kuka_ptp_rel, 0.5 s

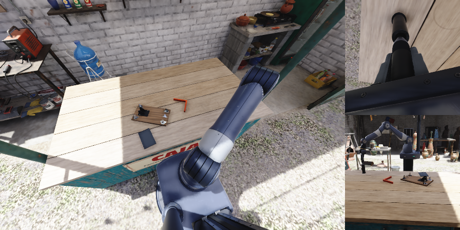R joints 57 64 52 1 51 -5, 416 -544 935, 13 -16 -98, 80 60 0, 32. Torso joints 590. Base. Camera 9 129 1604, 54 -17 -82, -31 -95 0

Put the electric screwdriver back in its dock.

PTP_REL {A1 0.01, A2 1.17, A3 0.15, A4 0.03, A5 -1.33, A6 -0.05}
GRIP(0.0)
